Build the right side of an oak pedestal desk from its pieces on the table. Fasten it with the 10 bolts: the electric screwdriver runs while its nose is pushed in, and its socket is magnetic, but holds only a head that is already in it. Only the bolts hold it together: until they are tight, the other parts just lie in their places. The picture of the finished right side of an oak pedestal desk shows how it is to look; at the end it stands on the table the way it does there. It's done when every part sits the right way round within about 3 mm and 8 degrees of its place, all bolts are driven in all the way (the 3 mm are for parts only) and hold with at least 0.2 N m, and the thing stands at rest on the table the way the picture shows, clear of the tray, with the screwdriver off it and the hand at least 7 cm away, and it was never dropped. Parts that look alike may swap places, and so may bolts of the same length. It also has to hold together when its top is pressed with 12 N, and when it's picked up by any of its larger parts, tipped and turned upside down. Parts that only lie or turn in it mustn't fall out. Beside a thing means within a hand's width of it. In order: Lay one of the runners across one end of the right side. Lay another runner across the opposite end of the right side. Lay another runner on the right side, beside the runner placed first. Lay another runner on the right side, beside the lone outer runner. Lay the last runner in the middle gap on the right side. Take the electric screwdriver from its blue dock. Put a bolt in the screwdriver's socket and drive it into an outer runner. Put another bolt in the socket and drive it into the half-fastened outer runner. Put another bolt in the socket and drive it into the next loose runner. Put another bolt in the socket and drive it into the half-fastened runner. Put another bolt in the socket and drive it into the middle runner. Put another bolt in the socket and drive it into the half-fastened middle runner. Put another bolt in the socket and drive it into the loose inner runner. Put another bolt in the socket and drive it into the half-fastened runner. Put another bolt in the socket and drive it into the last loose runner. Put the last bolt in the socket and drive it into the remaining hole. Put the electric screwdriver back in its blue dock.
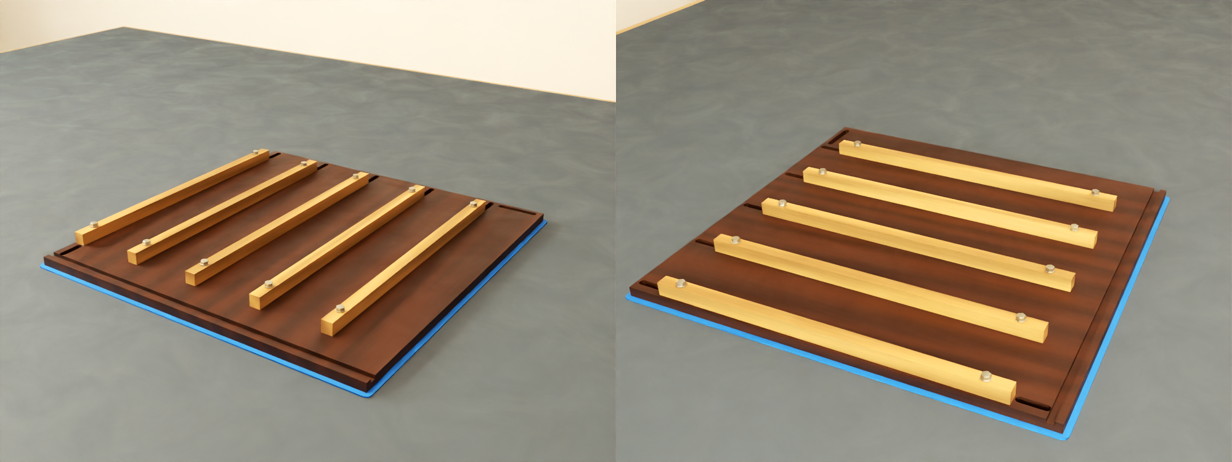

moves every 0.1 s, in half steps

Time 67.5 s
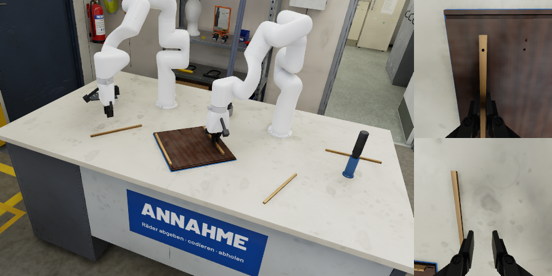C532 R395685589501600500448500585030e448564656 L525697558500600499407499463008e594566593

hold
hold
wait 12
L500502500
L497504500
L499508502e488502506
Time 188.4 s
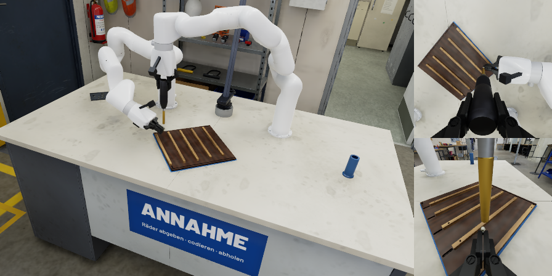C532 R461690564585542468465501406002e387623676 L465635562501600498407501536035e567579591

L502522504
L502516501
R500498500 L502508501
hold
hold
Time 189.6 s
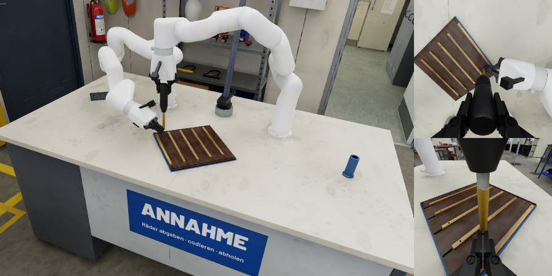C532 R461690564585542468465501406002e387623676 L465640563500600499403501525035e567579591

L500502500500476500500
L500502500501478498500
L502502501498478499500
L502502501498476499500
L500500500500476500500
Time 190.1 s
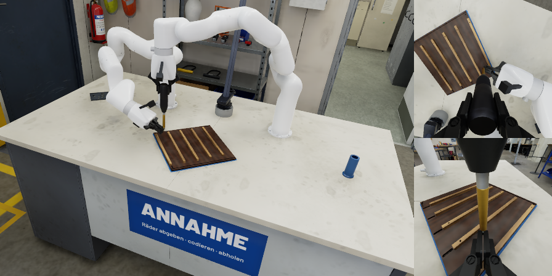C532 R461690564585542468465501406002e387623676 L465640563501600498400501506035e567579592

L500500497501476498500
L501500498500476500500
L502500501500478500500
L500498500500478500500
L500500500500478500500
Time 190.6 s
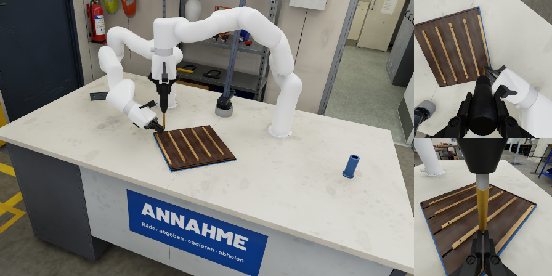C532 R461690563585542468465501406002e387623676 L465640562501600499402501482035e567579592

L500500500498476499500
L500498500498476499500
L500500500500478500500
L500500500500476500500
L500496500500476500500
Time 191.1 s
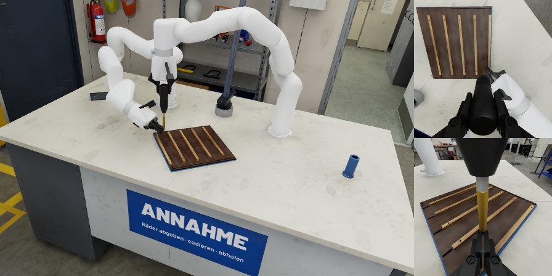C532 R461690563585542468465501406002e387623676 L465641562501600500408501461035e567579592

L499498502500478500500
L500498500500478500500
L500498500500476500500
L502498501500476500500
L500500500500476500500
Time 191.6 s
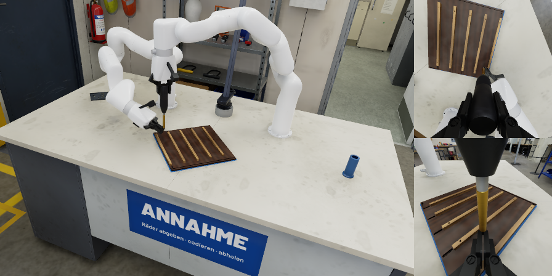C532 R461690564585542468465501406002e387623676 L465641563501600500419501442035e567579593

L500500500501478498500
L500500500501478498500
L502500501500486500500
hold
hold
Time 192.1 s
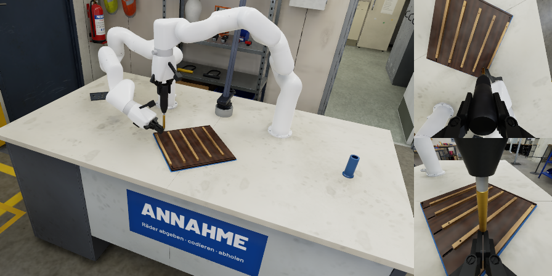C532 R461690564585542468465501406002e387623676 L465641563501600500428500430035e566579593

hold
Le502500481
hold
hold
hold
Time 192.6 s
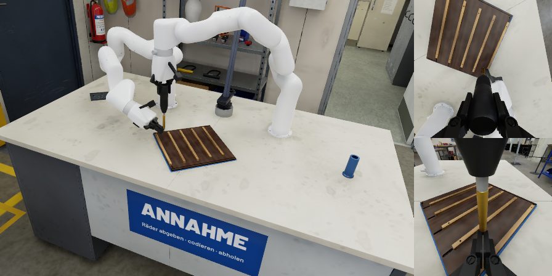C532 R461690564585542468465501406002e387623676 L465641562501600500428501430035e567579591

hold
hold
hold
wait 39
R500500500500500500514
R500500500500500500503
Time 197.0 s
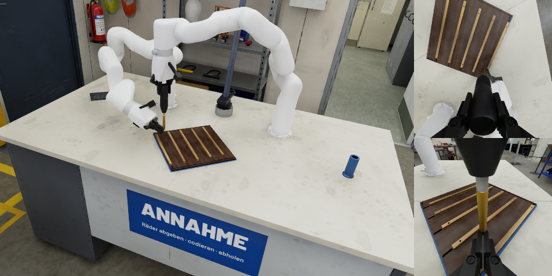C532 R461690563585542468465501406002e387623676 L465641563501600500428500431035e567579591

R493496502
R478490508
R458484521504504498500
R437480535514508498500
R429484549528514497500 L505496497500502500500
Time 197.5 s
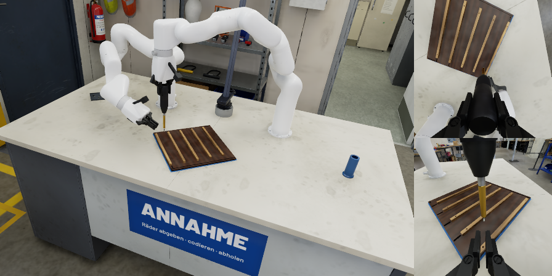C532 R453687568584543467462505408008e390619684 L465641563501600500428501431035e567579591

R428490560545522495500 L516498492500508500500
R434498568556530493500 L533500487500516500500
R433500569562536492500 L551502484500526500500
R433502569562536492500 L564504479500532500500
R427502570561538494500 L574506474500534500500
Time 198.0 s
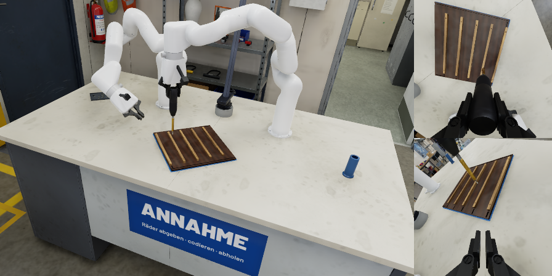C532 R434686585577555468440547436008e405599696 L475642559501600500417501445035e576573591

R429502571558540494500 L578504472500536500500
R428504573556542496500 L579502470500538500500
R430502573555544495500 L579502468500536500500
R432500571553546494500 L581504472500536500500
R434500568552546495500 L577504476500536500500
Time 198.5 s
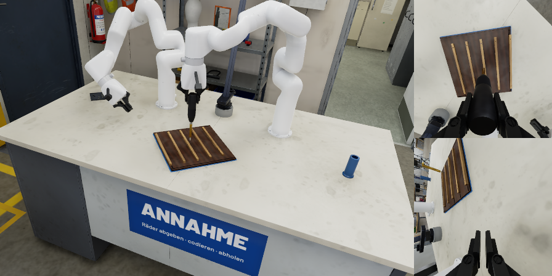C532 R414686606567568470429570501008e423582694 L498644551501600499402500479035e593566593

R431502568551550497500 L578504475500536500500
R433504569548552497500 L578504475501536498500
R435504571546552496500 L575504475501536498500
R430502570546554496500 L575502475498536499500
R432504571544554496500 L578504472498536499500
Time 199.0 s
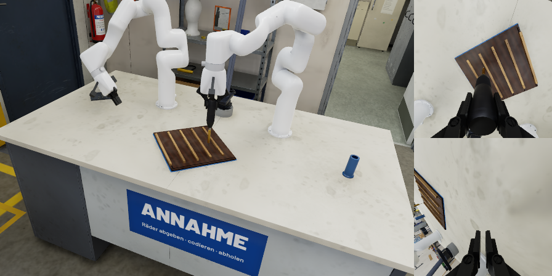C532 R398687623556578472444561557008e434571684 L517646545501600499400501509035e608563597

R433504572542556498500 L571502477500534500500
R435502571538556500500 L560502478501530498500
R432502571538560500500 L549500483501524498500
R433502572537560498500 L533500490500516500500
R433502569536560500500 L522500494500510500500
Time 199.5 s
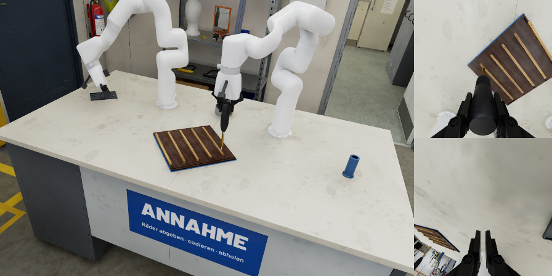C532 R378687644542587475494530595008e435569678 L532647540501600498406501535035e617563600

R428502573534562502500
R432502571530562501500 L503498500
R433502569527564501500
R434502568526562503500
R435502563523560503500e485508506
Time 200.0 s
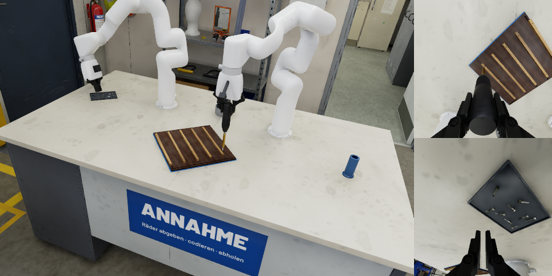C532 R361688662529593478545507589008e432571682 L533647540501600499407501536035e618563600

R449512552516550502500
R463530534512536501500
R482542519507518501500
R492538504503506502500
R498524503502502501500
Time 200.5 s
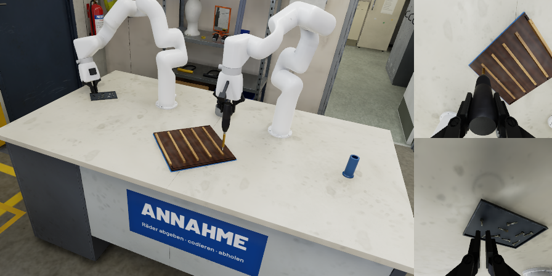C532 R353695671522596480568500573008e427575686 L533647540501600499407501536035e618563600

R501512498
hold
R500500500
hold
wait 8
L497500500
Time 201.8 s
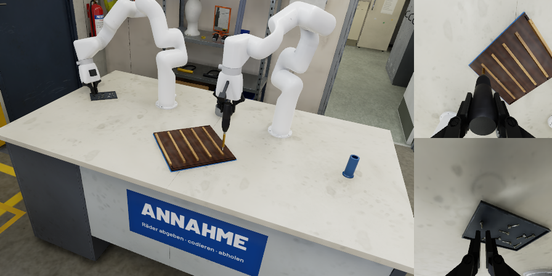C532 R353696670522595480568499573008e426576686 L533647540501600499407501536035e618563600

L494502501
L496506502
L499506502
L502508501
L500506500
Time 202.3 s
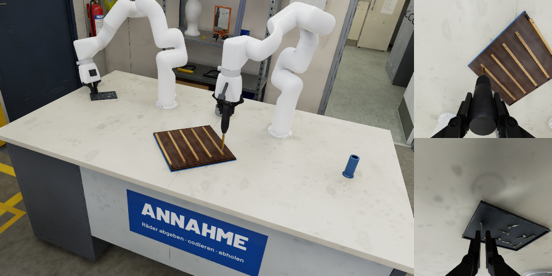C532 R353696670522595480568499573008e426576686 L532649540501600499407501536035e617563600

hold
L500502500
hold
hold
L501500498
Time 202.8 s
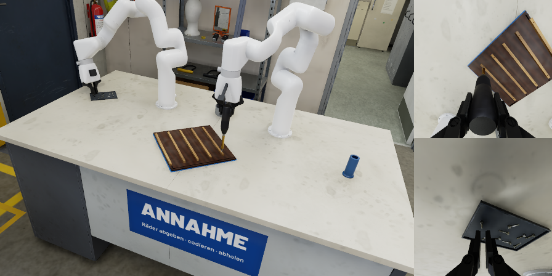C532 R353696670522595480568499573008e426576686 L532650540501600499407501536035e617563600

hold
L500502500
L500502500
L500504500
L500504500
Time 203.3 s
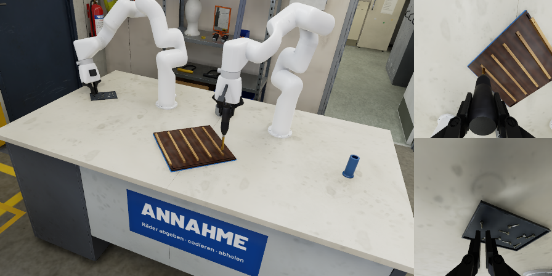C532 R353696670522595480568499573008e426576686 L532651540501600499407501536035e617563600

L500504500
L500504500
L500504500
hold
L500500500
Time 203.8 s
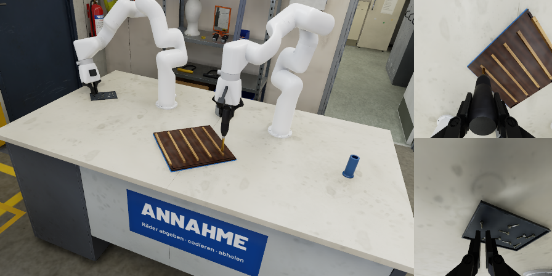C532 R353696670522595480568499573008e426576686 L532652540501600499407501536035e616563599

L500500500
L500502500
L500502500
L500502500
hold
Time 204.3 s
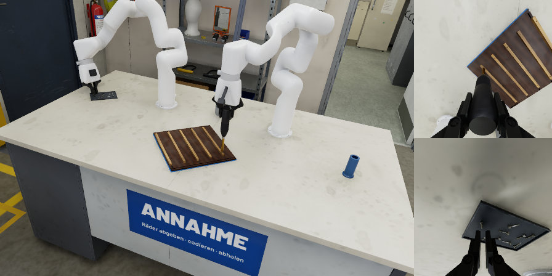C532 R353696670522595480568499573008e426576686 L532653540501600499407501536035e616563599

L500504500
hold
L500498500
hold
hold
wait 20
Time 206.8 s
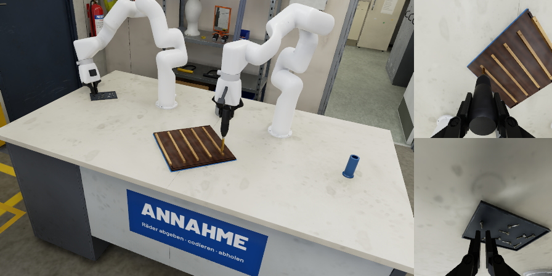C532 R353696670522595480568499573008e426576686 L532653540501600499407501536035e616563599

R498506499 L502498501
R497514498
R498516499 L502498501498500499500
R500514500
L497498500
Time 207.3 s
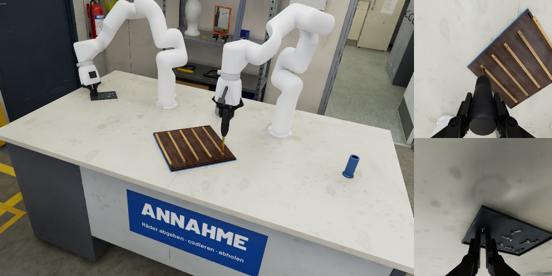C532 R353699670522595480568499573008e424577688 L532653540501600498407502536035e617563600

R500504500500500500492 L497498498
R499500502
L500498497
L501498498
hold
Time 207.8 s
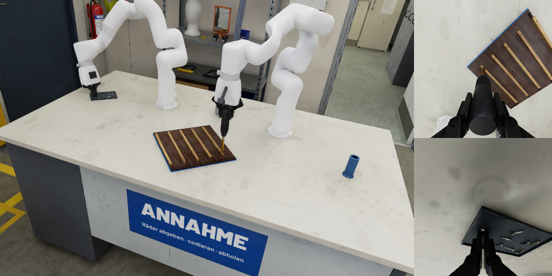C532 R353699670522595480568499573002e424577688 L532653540501600499407502536035e616563599

hold
L500498500
hold
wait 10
R500490500 L500500500
R500474500 L502502501
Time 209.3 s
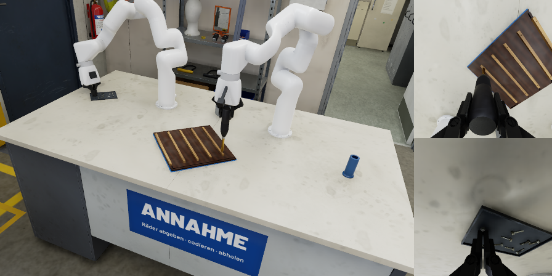C532 R353699670522595480568499573002e424577688 L532653540501600498407502536035e616563599

R504458495500496500500 L503506502
R513450487496488499500 L505510504
R529452469491470498500 L503512502
R550462453484452498500
R566474435478440496500e529478469 L502510501
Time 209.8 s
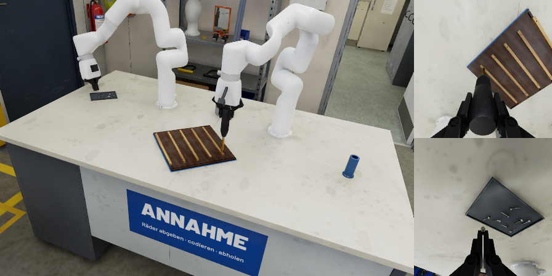C532 R359687664527594479551504586002e432571682 L532653540501600498407501536035e616563600

R569478435474438497500 L503510502
R570476430471436498500
R570472430471436498500
R568472429470438499500 L504510501
R568476429467438500500e528484448
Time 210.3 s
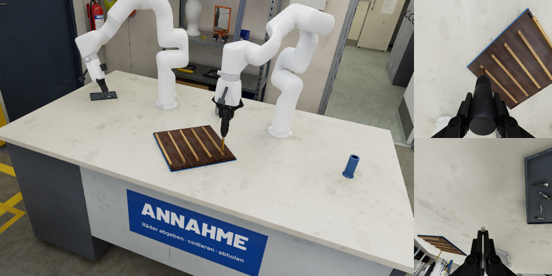C532 R377680645540588477496527596002e440566672 L532653540501600498407501536035e617563600

R568480429464438500500
R568480429463440499500 L503510500
R569484432460442499500e531496412
R567486431459444501500
R566488432459446501500
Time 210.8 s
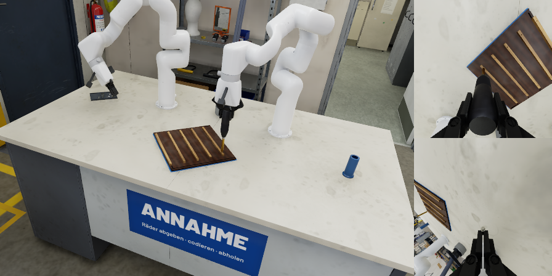C532 R393676628553581474452553570002e448564649 L532654540501600498407501536035e616563599

R564490431456446501500
R567494431453448501500
R567500431453450501500
R567504431453452501500
R565508429449452503500
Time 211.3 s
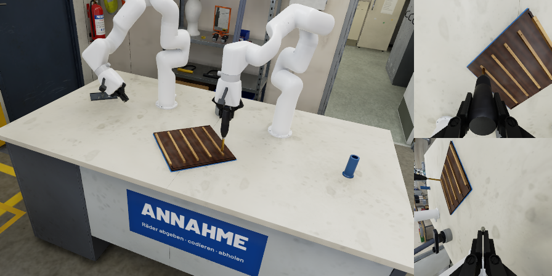C532 R411675610565571472430570513002e451564647 L532654540501600498407501536035e616563599

R564510431448454505500
R565512434448458505500e449502562
R567516431447458506500
R570522427445458505500e400530572
R565522427444462507500
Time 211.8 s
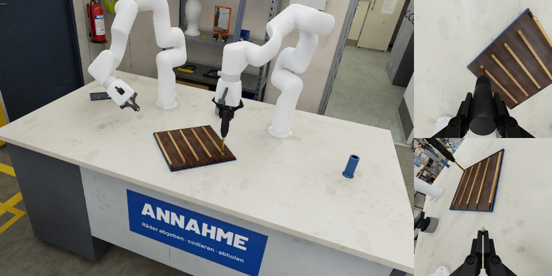C532 R431679589576557470437555445002e432568665 L533654540500600498407501536035e616563600

R565522429443464508500
R564522431441466507500
R565520434441468507500
R561520438447474506500e421566484
R555518449461482505500
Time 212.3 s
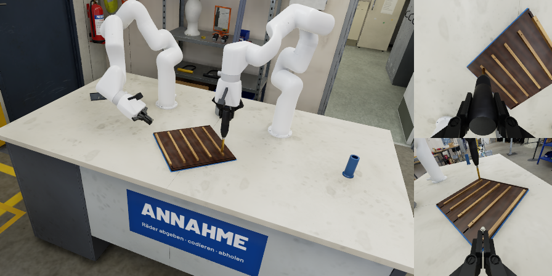C532 R447684572583545468457517411002e406584667 L533654540500600498407501536035e617563600

R551520461475488503500
R544522473488496503500
R539520482
R531518489
R518512494
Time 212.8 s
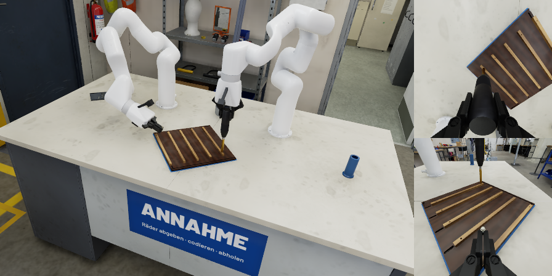C532 R460689564585541468464501407002e398594660 L533654540501600498407501536035e616563600

R507506498
R501500498499500502500
R500500500
hold
hold
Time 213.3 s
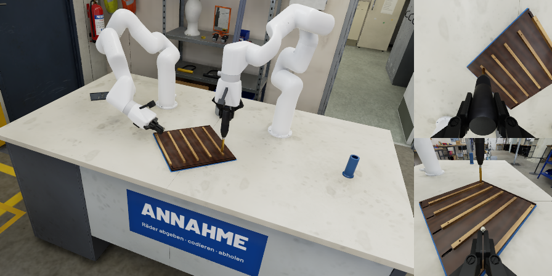C532 R461690564585542468464500407002e397594660 L533654540501600498407501536035e616563600

hold
hold
hold
hold
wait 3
L503510502
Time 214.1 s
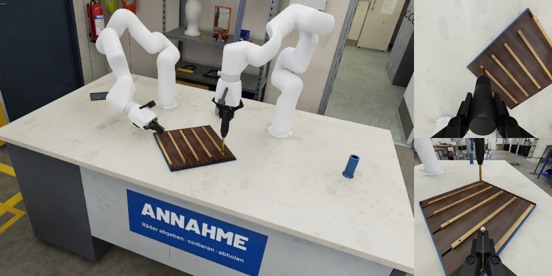C532 R461690563585542467464500407002e397594660 L533654540501600498407501536035e616563599

L503512502
hold
L503510500
hold
hold
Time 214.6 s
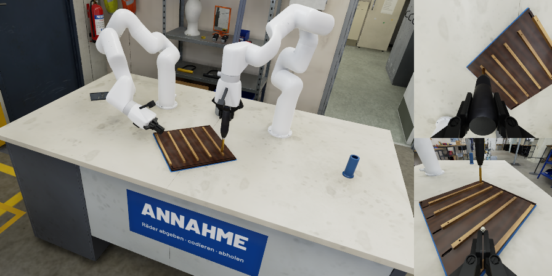C532 R461690563585542467464500407002e397594660 L532654540501600498407501536035e616563599

hold
L503510502
hold
L503510502
hold
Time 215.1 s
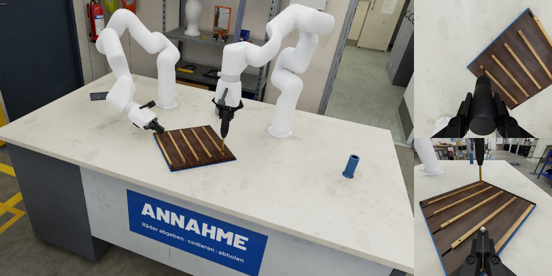C532 R461690563585542467464500407002e397594660 L532654540501600498407501536035e616563599

hold
hold
hold
L503512500
hold
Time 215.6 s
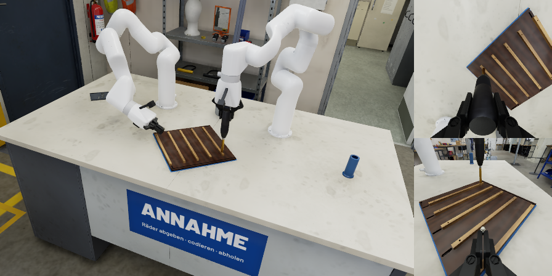C532 R461690563585542467464500407002e397594660 L532655540501600498407501536035e616563599

hold
hold
hold
hold
L503510502
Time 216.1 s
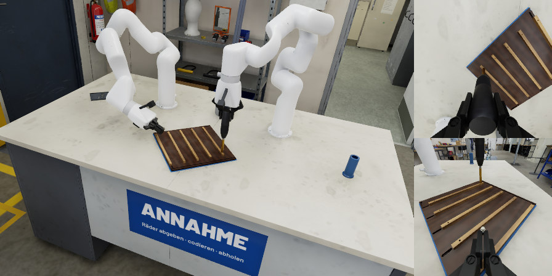C532 R461690563585542467464500407002e397594660 L532655540501600498407501536035e616563599

hold
hold
L504510501
hold
hold
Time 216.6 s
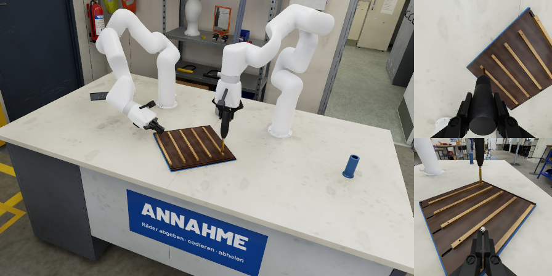C532 R461690563585542467464500407002e397594660 L533655540501600498407501536035e616563599

hold
hold
hold
hold
hold
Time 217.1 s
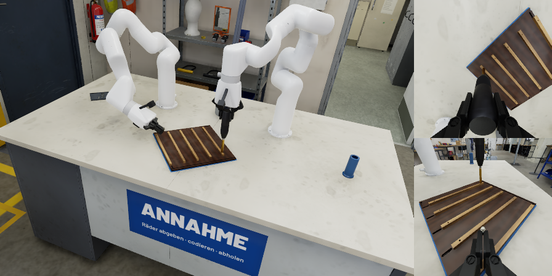C532 R461690563585542467464500407002e397594660 L533655540500600498407501536035e616563599

hold
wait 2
L503504502
L503492500
L501478498
L497464498
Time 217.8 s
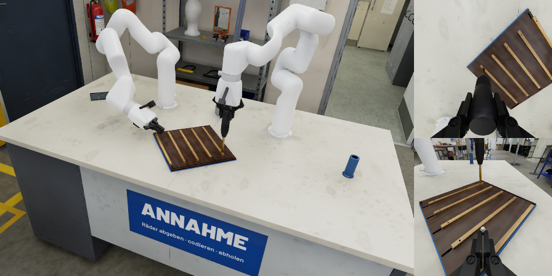C532 R461690563585542467464500407002e397594660 L533652540501600498407501536035e617563600

L484452500
L464464510
L445474518
L425476525
L411476529
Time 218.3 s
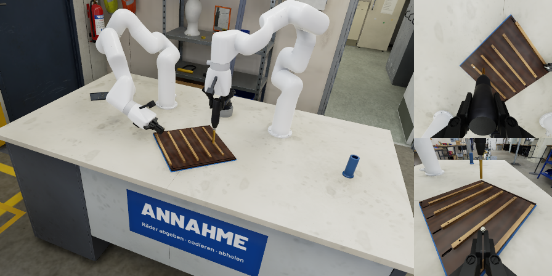C532 R461690563585542468464500407002e397594660 L519644544501600498407502536035e611563598

L407478531
L404478534
L407478534
L407480534
L406478533
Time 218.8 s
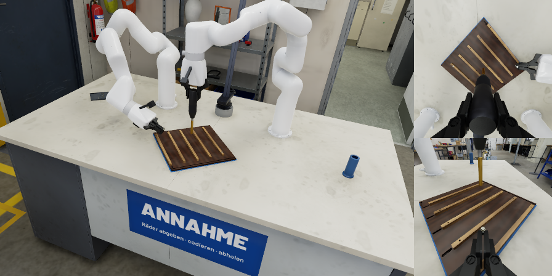C532 R461690563585542467464500407002e397594660 L494639553502600498407502536035e594566593

L405478530
L408478532
L413478531
L417478529
L428482527
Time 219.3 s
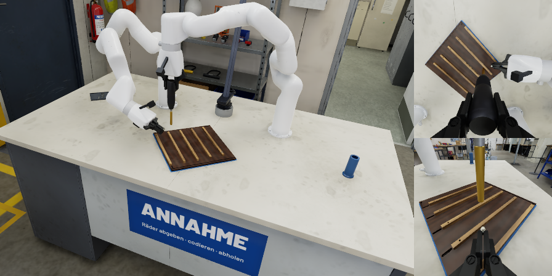C532 R461690563585542467464500407002e397594660 L473634560502600498407502536035e574574590

L449488516
L467490507
L485494503500500503500
L496496502
hold
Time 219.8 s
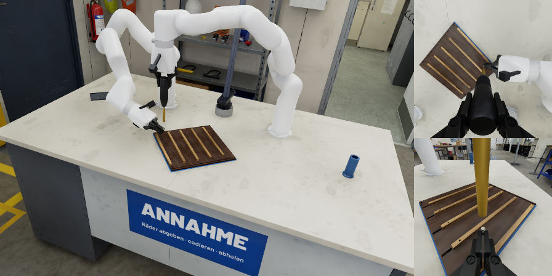C532 R461690563585542467464500407002e397594660 L465633563500600498407501536035e568579589

hold
L500498500
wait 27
L500502500500496500500
L500508500500490500500
L500516500500484500500
